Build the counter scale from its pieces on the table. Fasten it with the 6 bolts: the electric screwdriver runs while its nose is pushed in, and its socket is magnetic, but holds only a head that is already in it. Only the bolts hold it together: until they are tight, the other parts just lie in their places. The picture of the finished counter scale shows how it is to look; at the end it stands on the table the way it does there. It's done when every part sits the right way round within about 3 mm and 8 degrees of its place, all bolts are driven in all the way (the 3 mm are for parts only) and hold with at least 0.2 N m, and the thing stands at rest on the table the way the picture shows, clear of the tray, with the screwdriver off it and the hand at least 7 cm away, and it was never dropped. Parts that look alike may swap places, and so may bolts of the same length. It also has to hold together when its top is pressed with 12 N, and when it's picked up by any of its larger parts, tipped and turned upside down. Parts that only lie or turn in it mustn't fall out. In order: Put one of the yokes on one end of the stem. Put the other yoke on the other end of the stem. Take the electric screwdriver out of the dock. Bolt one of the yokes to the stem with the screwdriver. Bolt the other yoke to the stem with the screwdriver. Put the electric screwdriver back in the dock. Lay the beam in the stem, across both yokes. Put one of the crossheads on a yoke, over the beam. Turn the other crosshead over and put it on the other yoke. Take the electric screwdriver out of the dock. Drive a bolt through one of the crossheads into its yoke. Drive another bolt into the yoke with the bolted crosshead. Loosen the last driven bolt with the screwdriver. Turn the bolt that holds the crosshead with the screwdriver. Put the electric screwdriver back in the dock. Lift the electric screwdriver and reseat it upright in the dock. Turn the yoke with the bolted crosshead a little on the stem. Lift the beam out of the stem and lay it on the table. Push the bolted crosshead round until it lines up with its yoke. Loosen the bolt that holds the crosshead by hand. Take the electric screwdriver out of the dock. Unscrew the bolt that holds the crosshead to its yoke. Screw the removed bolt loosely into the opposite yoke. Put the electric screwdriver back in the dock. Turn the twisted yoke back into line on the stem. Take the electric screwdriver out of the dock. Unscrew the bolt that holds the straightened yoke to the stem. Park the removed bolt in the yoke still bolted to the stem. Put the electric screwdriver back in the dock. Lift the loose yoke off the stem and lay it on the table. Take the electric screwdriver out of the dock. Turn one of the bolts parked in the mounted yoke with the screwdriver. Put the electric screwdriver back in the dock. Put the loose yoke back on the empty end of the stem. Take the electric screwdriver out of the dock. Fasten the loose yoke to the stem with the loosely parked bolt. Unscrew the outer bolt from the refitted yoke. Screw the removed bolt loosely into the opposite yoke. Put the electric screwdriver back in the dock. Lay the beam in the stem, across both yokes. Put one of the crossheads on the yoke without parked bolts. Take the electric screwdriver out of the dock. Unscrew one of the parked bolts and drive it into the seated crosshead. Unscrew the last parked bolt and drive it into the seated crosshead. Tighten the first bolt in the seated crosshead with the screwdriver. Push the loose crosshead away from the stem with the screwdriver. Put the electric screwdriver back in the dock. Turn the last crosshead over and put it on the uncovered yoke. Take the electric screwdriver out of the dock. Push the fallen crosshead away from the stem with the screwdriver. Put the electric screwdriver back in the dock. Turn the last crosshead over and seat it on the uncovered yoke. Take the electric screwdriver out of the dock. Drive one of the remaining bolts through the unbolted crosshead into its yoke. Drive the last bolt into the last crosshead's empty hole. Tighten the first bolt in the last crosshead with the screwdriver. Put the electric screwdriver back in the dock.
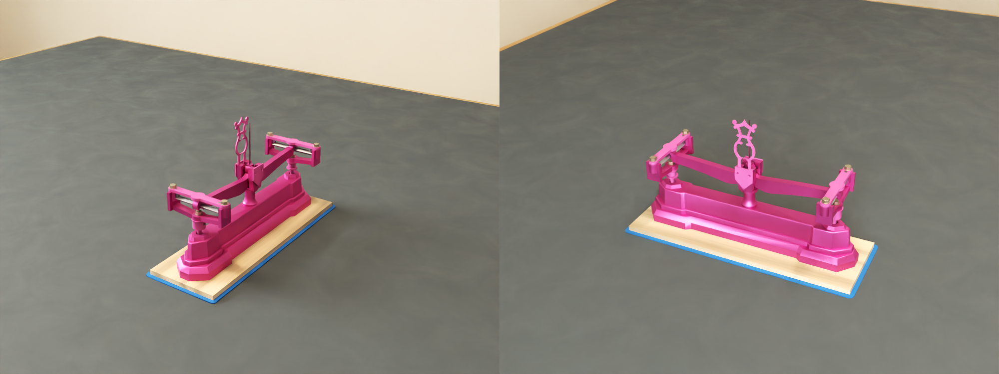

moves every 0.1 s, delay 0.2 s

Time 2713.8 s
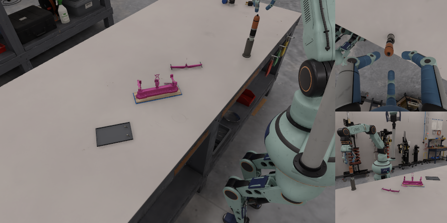C546 R610642561500600500559500580056t500464646i531518647m469518646e611566475

hold
hold
hold
hold
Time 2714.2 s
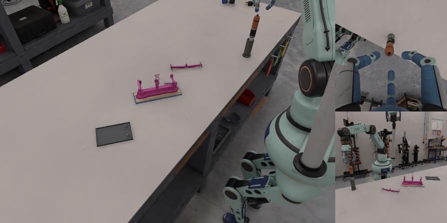C546 R610642561500600500559500580056t500464646i531518647m469518646e611565475

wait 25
R500502500t500501500i497499499m502499500
R501506500t500505499i493496498m506496498
R501512500t500509498i488493496m511493497
R500519500499500500500t500514496i483490494m517490494
R500526500t500498501i504503502m496502502
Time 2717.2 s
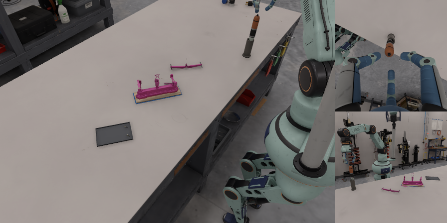C546 R611645561500600500559500580043t500469645i524514645m475515645e611566475

R500532500
R500534500
R500533499
R500531499
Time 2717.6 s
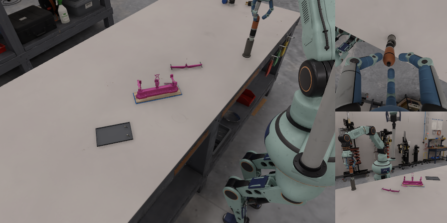C546 R611658561500600499559501580048t500468646i527516646m473516647e611569478

R500525500i501500500
R499520500
R500515500
R500510500
